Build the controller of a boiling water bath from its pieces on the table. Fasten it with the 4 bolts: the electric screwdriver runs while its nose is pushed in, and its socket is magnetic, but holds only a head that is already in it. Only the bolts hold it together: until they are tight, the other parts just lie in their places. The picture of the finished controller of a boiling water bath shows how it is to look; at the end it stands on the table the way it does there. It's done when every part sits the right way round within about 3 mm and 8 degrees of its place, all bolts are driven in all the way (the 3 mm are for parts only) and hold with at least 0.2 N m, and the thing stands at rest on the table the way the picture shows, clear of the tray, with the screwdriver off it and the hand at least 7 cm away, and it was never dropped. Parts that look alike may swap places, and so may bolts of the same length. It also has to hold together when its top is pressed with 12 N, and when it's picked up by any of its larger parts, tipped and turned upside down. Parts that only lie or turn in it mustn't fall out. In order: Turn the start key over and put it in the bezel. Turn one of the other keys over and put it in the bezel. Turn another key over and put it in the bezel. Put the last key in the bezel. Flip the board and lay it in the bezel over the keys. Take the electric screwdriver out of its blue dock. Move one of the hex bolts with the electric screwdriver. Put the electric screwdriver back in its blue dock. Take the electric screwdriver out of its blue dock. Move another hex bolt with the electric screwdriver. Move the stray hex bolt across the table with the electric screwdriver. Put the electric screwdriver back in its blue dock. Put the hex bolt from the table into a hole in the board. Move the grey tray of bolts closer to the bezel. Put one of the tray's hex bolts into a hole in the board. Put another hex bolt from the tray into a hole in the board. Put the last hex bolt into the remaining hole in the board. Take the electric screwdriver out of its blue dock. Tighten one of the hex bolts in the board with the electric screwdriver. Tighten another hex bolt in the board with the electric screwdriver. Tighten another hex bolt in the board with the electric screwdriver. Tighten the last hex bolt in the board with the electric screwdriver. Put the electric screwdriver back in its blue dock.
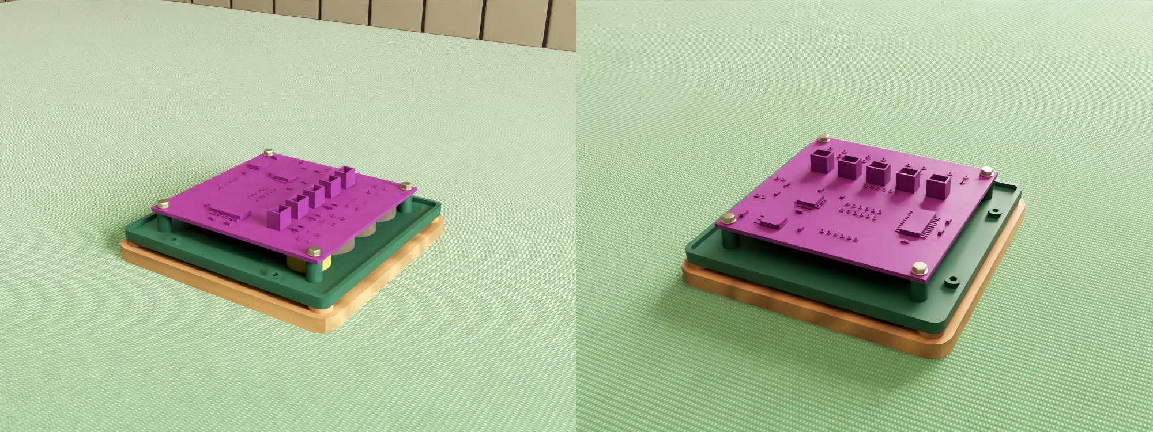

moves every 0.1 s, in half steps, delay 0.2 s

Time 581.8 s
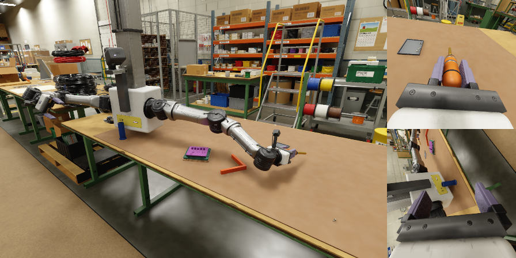C520 R303576551584551479445581478092e256574640 L611610467586510550550501413031e528587511

L483500399500538500500
L477500398500538500500
L473502399500538498500
L465502400500538498500
L458502402500538500500
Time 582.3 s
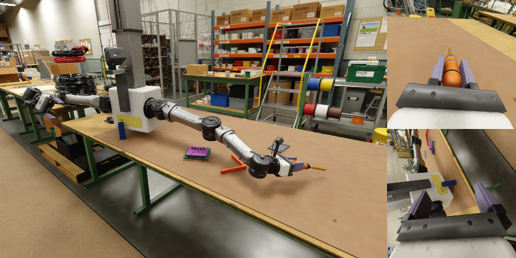C520 R303576551584551479445581478092e256574640 L606610440598510517517501402031e519592500

L452502405500538500500
L448502408500538498500
L447504416500536498500
L453506429500530500500
L458506441500524500500
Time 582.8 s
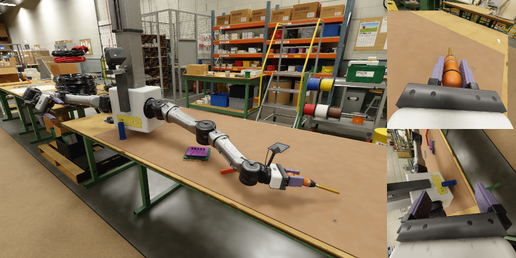C520 R303576551584551479445581478092e256574640 L594611415598509483482501402031e513594495

L461508448500520500500
L469508458500518500500
L478506470500514500500
L486502482500508498500
L493500491
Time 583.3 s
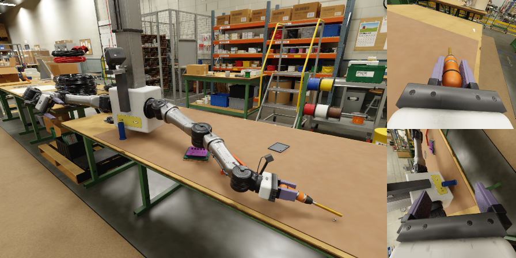C520 R303576551584551479445581478092e256574640 L584614401592510463463501407031e508595491

hold
L502498500498500500500
L502498500
hold
hold
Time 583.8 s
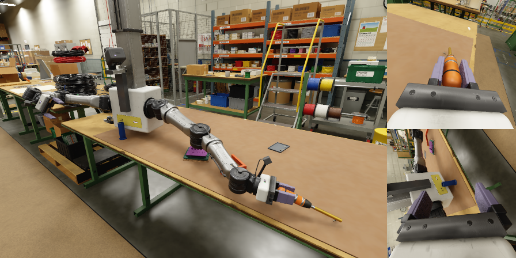C520 R303576551584551479445581478092e256574640 L582614399592510461461501408031e507595491

hold
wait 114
L500504502
L501510506
L503512508
L503512506
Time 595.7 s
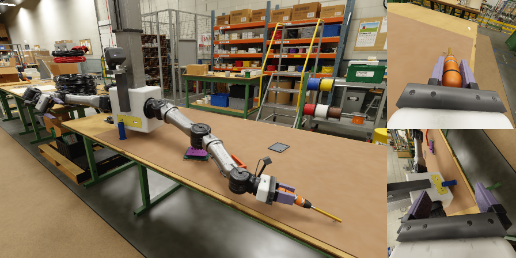C520 R303576551584551479445581478092e256574640 L582615400592510461461500408031e509596492

L500512502
L498510500
L500506502
L503502506
L505500509e515488510
